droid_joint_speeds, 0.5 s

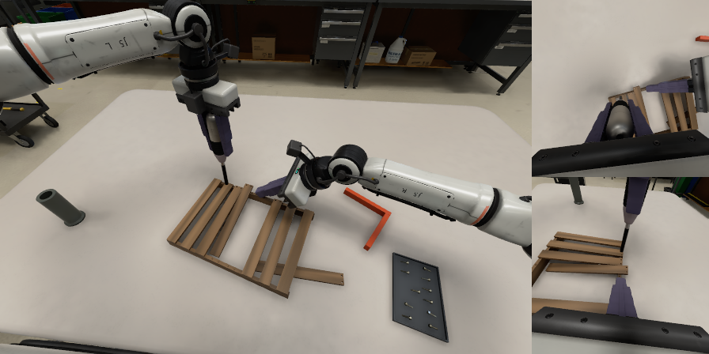R joints 66 29 -84 93 -103 41 -12, 511 61 41, 22 67 -71, 95 -30 1, 0. L joints 98 31 -93 79 -83 89 24, 546 167 162, 3 -4 -100, -40 -92 3, 36. Torso joints 303. Base. Head 6 48. Camera 147 9 510, 67 7 -74, 11 -99 0

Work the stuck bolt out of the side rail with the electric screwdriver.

[0.00, 0.00, 0.00, 0.00, 0.00, 0.00, 0.00, 1.00, 0.00, 0.00, 0.00, 0.00, 0.00, 0.00, 0.00, 1.00, 0.000, 0.000, 0.000, 0.000, 0.00, 0.00]
